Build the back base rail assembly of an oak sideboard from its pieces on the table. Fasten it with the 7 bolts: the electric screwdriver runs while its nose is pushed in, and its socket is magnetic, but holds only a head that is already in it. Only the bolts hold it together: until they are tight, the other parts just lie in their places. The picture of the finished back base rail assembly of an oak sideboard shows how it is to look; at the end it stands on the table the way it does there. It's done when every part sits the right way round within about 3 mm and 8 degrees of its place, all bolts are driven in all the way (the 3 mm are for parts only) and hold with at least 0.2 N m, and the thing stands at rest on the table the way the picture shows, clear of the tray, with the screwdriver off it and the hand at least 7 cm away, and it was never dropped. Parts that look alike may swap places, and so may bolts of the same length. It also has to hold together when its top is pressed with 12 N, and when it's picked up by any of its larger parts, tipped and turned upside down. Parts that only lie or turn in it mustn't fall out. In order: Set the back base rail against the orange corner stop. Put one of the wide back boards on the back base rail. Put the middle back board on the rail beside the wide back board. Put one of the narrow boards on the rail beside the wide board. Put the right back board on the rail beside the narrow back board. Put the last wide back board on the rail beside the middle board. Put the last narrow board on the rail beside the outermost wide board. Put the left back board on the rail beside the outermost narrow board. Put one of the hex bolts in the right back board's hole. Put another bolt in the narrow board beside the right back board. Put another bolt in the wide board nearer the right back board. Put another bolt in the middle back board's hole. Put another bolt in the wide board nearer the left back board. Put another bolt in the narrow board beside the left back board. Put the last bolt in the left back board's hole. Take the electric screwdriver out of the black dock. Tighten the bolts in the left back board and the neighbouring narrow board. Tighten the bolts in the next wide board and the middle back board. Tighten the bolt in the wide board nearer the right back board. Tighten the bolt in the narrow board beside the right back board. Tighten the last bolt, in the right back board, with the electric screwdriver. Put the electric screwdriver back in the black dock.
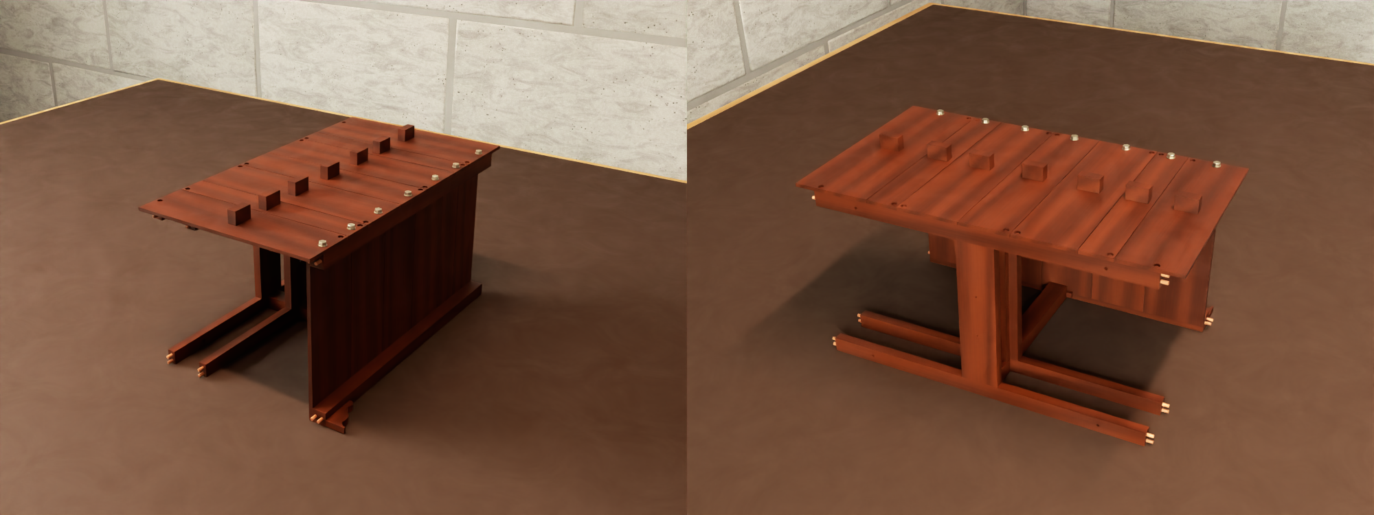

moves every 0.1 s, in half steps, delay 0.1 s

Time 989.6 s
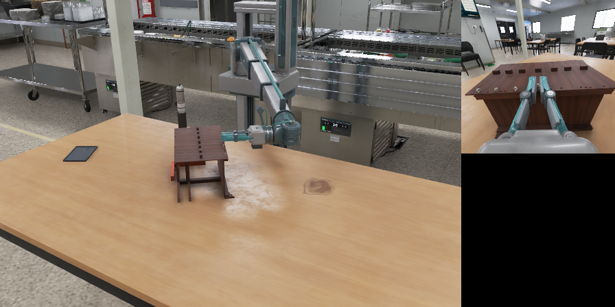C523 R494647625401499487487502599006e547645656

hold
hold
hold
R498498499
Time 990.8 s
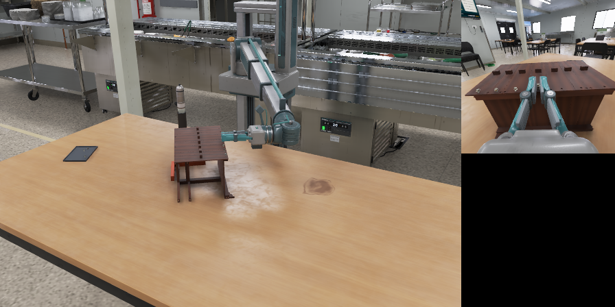C523 R494647624401499487487502599006e547645656

hold
hold
hold
hold
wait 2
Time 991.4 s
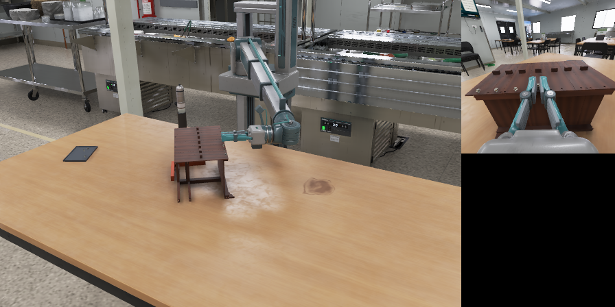C523 R494647624401499487487502599006e547645656

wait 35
R498500499500502500500
R500500500500508500500
R501500498500510500500
R500500500500510500500
R500502500
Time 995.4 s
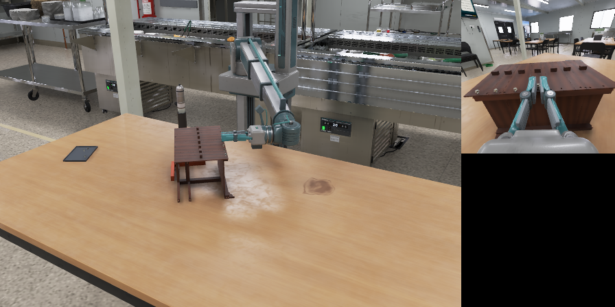C523 R494647624401499490490502599006e547645655

R500502500
R500504500
hold
R500506500
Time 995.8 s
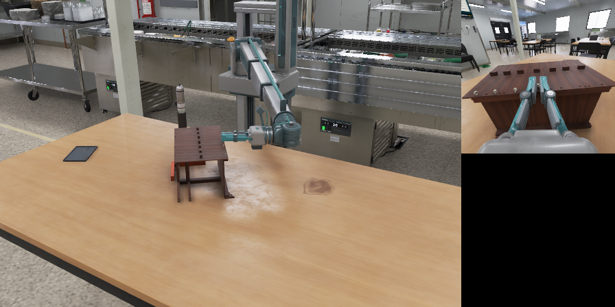C523 R494647624400499492492502600006e547645653

R500506500
R500506500
hold
hold
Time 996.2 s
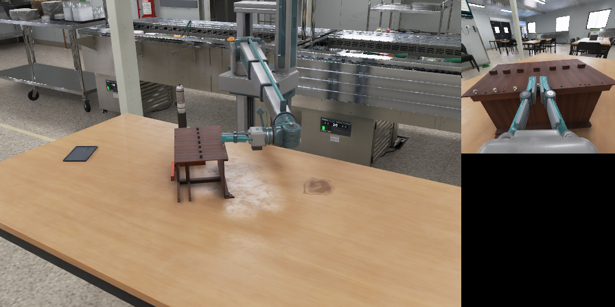C523 R494648624400499492492502600006e548646653

hold
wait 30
R500500500500500500514
R500500500500500500507
hold
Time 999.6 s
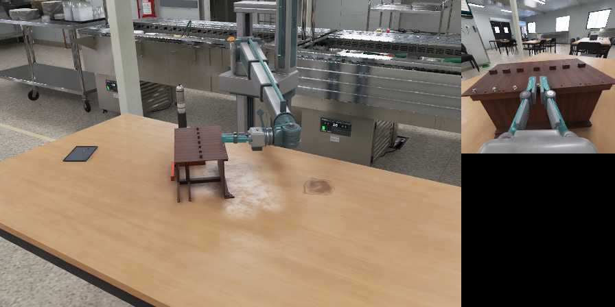C523 R494648624400499492492502600006e547646653

hold
hold
hold
hold
